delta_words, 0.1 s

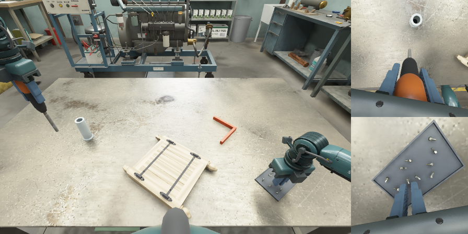R 373 559 286, 0 100 0, 100 0 7, 8. L -450 290 427, 0 100 0, 96 0 -27, 37. Base. Head 0 41. Camera 587, 0 66 75, 100 0 0

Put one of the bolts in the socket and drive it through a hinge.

R down 2 tipaway 0 open 1 L up 1 tipaway 0 close 10
